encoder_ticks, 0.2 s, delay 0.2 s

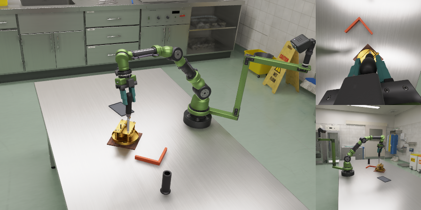R joints 51 35 22 55 -35 114 -132, 418 -265 279, 12 25 -96, 89 -46 -1, 38. Camera 1715 333 1079, -82 -28 -50, -36 93 7
2625,2450,2303,2676,1652,3350,542,38

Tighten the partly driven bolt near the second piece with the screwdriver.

2631,2450,2305,2685,1662,3340,544,0
